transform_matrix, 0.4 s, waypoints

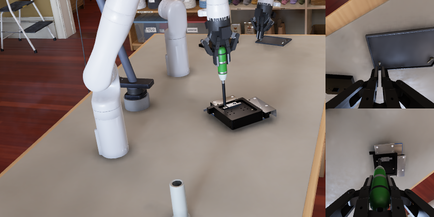R 367 -51 231, 2 -2 -100, 77 64 0, 31. L 339 742 39, -13 -31 -94, 92 -40 0, 6. Camera 810 -1582 851, -36 82 -44, 93 35 -12
right matrix: -0.638 0.770 0.016 0.367 0.770 0.638 -0.024 -0.051 -0.029 -0.002 -1.000 0.231; gripper: 0.031
left matrix: 0.374 0.918 -0.134 0.339 0.862 -0.398 -0.315 0.742 -0.342 0.003 -0.940 0.039; gripper: 0.006

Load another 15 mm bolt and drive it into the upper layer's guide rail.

right matrix: -0.638 0.770 0.017 0.367 0.770 0.638 -0.024 -0.051 -0.029 -0.002 -1.000 0.224; gripper: 0.000
left matrix: 0.380 0.915 -0.136 0.339 0.858 -0.403 -0.317 0.742 -0.345 0.004 -0.938 0.040; gripper: 0.008
